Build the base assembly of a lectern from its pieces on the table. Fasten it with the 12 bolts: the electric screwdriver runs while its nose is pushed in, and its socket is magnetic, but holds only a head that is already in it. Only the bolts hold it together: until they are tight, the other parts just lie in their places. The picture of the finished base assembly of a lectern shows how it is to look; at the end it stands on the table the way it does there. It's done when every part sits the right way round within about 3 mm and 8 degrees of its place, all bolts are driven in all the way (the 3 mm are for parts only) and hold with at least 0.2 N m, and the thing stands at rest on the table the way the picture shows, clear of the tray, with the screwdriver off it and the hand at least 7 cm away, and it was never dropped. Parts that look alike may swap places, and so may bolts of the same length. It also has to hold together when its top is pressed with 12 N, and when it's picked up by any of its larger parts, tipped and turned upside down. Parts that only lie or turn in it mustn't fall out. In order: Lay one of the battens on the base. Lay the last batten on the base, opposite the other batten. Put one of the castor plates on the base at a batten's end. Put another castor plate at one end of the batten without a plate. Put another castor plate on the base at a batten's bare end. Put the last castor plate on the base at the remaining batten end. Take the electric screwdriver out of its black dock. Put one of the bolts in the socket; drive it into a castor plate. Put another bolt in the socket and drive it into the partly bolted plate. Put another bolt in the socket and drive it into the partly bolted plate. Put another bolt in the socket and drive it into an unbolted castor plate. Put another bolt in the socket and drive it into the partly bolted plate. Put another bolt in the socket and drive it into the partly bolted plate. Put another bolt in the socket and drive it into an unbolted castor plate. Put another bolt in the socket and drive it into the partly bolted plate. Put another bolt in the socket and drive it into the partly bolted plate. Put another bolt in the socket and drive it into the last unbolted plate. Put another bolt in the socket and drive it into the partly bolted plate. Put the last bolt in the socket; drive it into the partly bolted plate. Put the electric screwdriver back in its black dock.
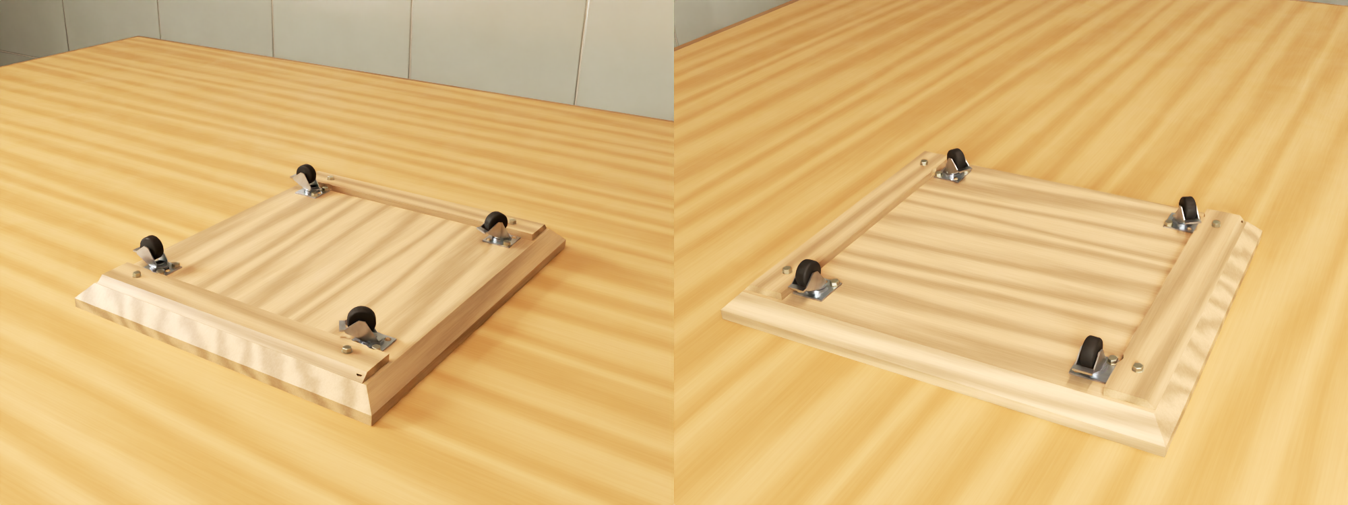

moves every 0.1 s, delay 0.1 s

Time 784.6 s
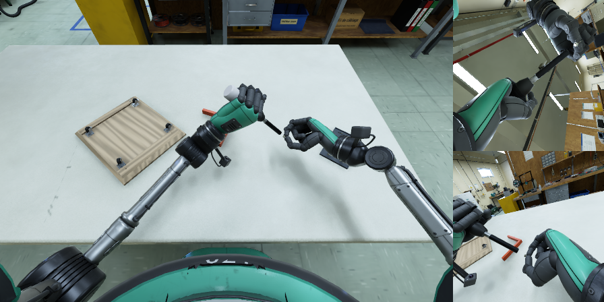C557 R538609331417555509506492600000t517540606i519553607m506544567r490542560l478541554e601585221 L516577345536478590427553543000t535436602i520463568m506464568r491468563l478469561e428600246 E500552

hold
hold
Lm500491493
Li500491489l501491488
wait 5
Lr499490492
Rt501502499 Ll500492488
L499498500
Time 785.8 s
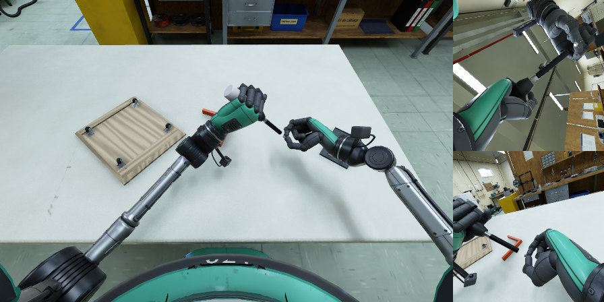C557 R538609331417555509506492600000t517540606i519553607m506544567r490542560l478541554e601585221 L516577345536478590427553543000t535436602i520462568m506464568r491468564l479469561e428600246 E500552

L497495499i501492489
L494492499
L493492500
L492492500m499492492
